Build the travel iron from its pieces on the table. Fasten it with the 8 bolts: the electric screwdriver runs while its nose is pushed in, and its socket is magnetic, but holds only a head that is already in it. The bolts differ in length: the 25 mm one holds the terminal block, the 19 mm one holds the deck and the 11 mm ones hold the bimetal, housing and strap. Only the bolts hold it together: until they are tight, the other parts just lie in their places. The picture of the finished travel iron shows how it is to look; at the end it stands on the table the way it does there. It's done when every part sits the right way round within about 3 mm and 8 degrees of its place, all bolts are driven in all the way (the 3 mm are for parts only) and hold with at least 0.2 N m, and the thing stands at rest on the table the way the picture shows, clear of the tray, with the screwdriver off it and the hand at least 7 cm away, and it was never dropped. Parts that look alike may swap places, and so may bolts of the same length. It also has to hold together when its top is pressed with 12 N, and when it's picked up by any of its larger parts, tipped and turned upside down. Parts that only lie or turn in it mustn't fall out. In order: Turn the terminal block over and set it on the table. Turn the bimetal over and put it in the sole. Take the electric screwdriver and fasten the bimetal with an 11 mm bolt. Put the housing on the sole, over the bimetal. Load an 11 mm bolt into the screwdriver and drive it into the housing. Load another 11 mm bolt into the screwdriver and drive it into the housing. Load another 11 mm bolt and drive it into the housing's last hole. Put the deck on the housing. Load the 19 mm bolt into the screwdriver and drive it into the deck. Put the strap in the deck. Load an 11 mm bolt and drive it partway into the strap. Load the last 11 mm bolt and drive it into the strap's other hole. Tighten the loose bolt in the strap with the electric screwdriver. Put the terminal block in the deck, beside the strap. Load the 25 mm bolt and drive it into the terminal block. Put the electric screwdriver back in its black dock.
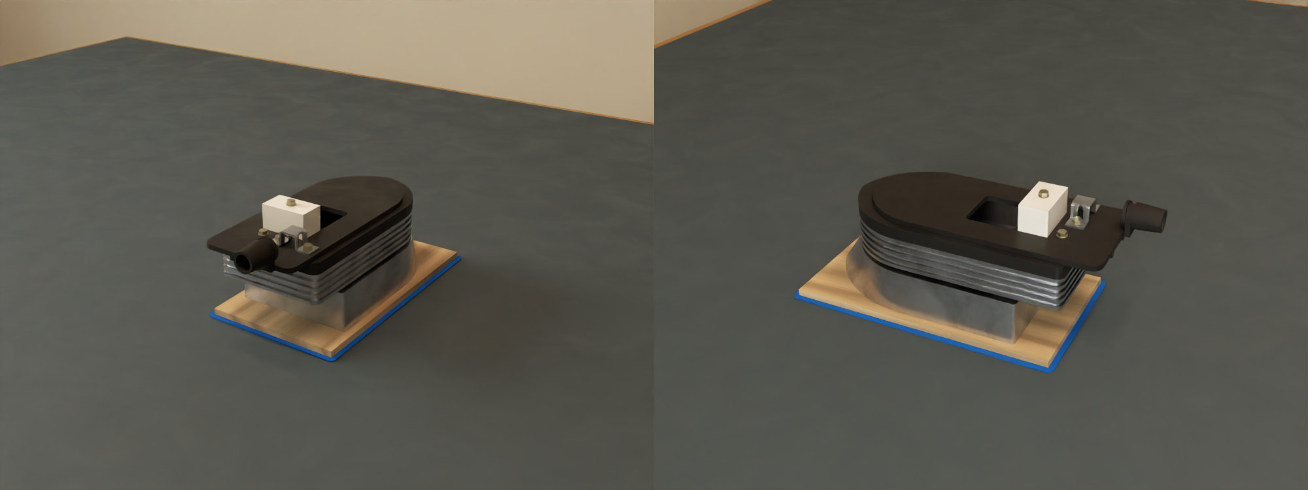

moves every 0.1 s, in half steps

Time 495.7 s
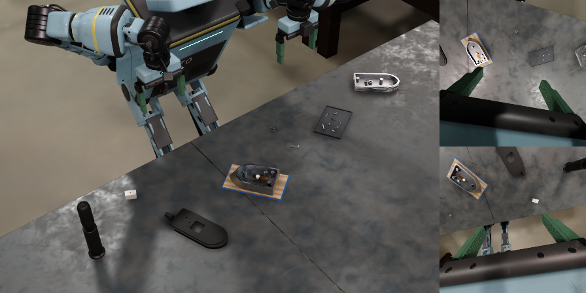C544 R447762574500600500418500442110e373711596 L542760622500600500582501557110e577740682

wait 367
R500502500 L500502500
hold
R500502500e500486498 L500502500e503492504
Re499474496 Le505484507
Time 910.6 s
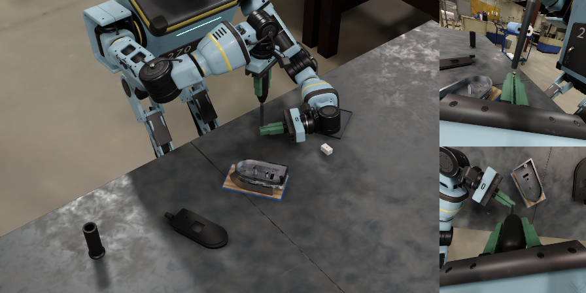C544 R516777603501600500443500418035e447746579 L514817603401508491491500600001e553816684

R495506505
R494510503500502500500
R496512503
R498510502
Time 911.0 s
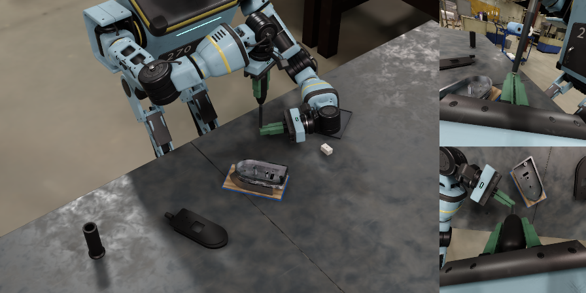C544 R515779603501600500442500418035e446747578 L514817603401508491491500600001e553816684

R500510502
R500510500
R500512500
R500510500
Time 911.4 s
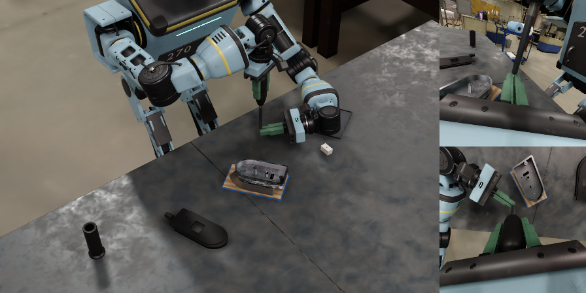C544 R515781603501600499442500418035e446748578 L515818604401509491491500600001e553816684

R500508500
R500504500
R500500500
R500496500
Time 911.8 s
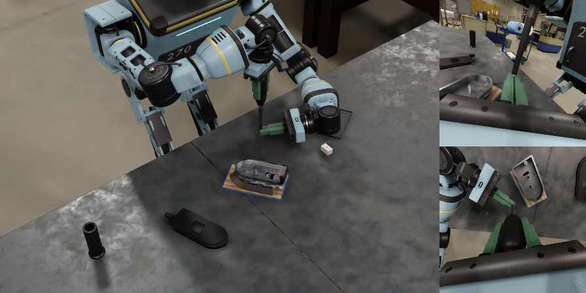C544 R515781603501600499442500418035e446748578 L514818603401509491491500600001e553816684

R500496500
hold
hold
hold
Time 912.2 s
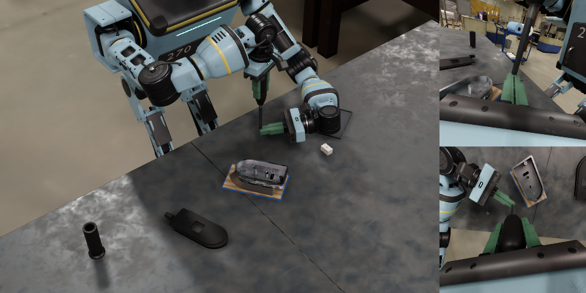C544 R515780603501600499442500418035e446748578 L515817603401509491491500600001e553816684

hold
Re517556506
hold
hold
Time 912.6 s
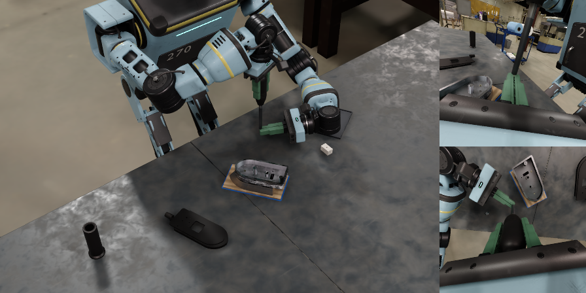C544 R515781603501600499442500418035e448755579 L515817603401508491491500600001e553816684

hold
hold
hold
hold
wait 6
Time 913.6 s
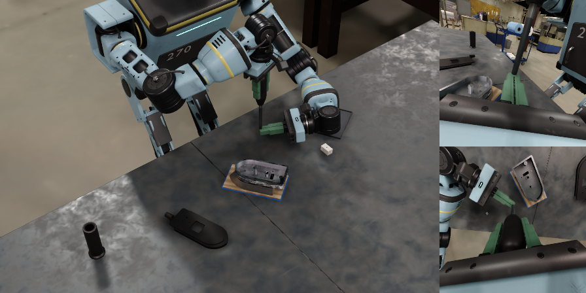C544 R515781603501600500442500418035e448755579 L514817603401508491491500600001e553816684

hold
hold
hold
hold
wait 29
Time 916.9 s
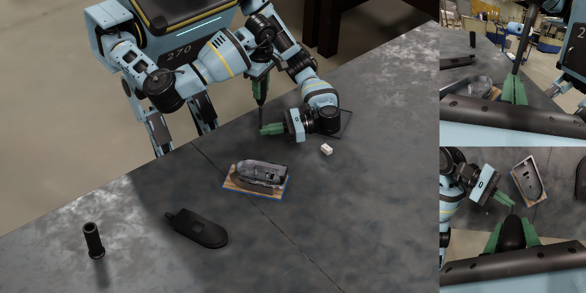C544 R515781603501600500442500418035e448755579 L514817603401508491491500600001e553816684

hold
hold
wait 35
L500500500500500500514
L500500500500500500511
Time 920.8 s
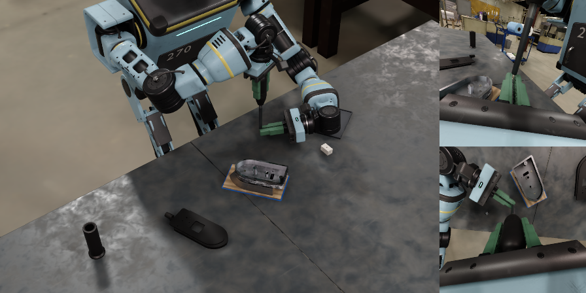C544 R515781603501600500442500418035e448755579 L515817603401508491491500600012e553816684

hold
hold
hold
R500496500 L504500501
R502492498e496484499 L512498502
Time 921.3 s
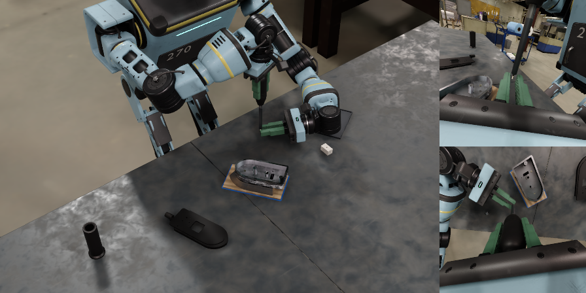C544 R515780603501600500442500418035e448755579 L515817604401508491491500600011e553816684

R505492489e494476497 L527496502
R507494479500498500500e492476497 L539494503
R513502462e490472497 L551490503
R519508449e488464498 L563482505
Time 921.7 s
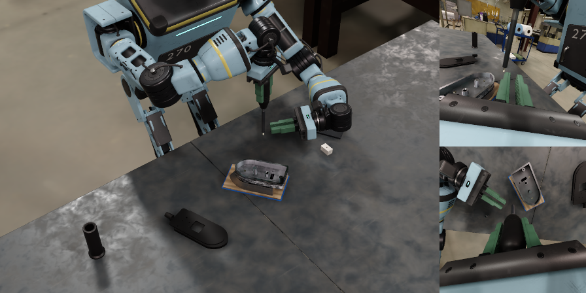C544 R518781597501600500443500418035e447749578 L525815604401508491491500600011e556813684

R522526438e494478499 L572480508
R525534434 L575474506
R520538441 L569474505
R516542455 L555480504
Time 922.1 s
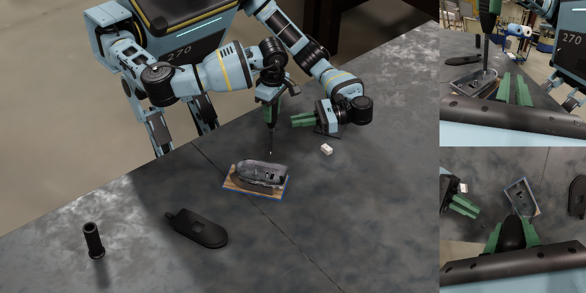C544 R523789584500600500443500418035e447749578 L541810606401508490490500600011e562806681

R510542472 L539484503
R506542487 L523490503
R501536496 L510496501
R500530500
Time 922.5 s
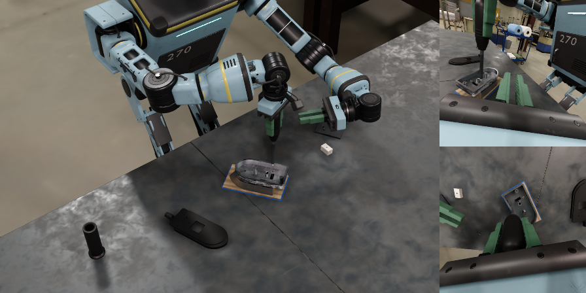C544 R524798581501600500443500418035e447754578 L545808606401508491490500600011e564802680

R500520500e496504499
R500512500
hold
R498502502
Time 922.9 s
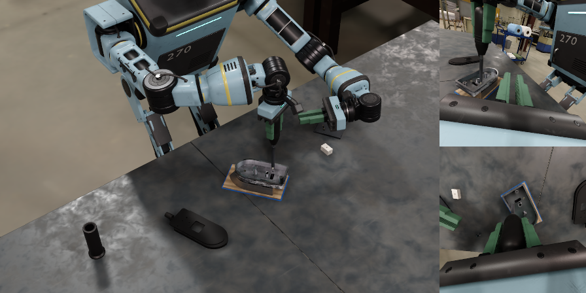C544 R524800581501600500443500418035e447755578 L545809606401508491491500600011e564802680

hold
R500498500
hold
hold
hold
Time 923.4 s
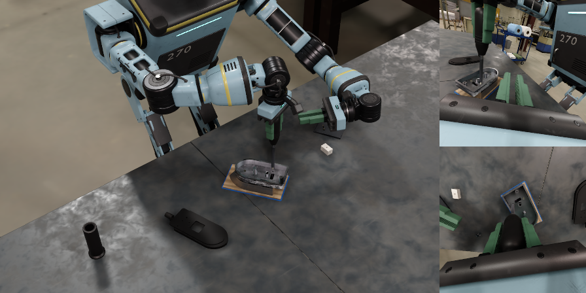C544 R524800581501600500443500418035e447755578 L545809606401508491491500600011e564802680

hold
hold
hold
hold
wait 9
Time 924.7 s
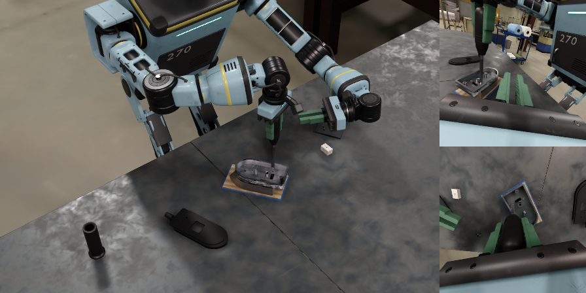C544 R524800581501600500443500418035e447755578 L545809606401508491491500600011e564802680

hold
hold
hold
hold
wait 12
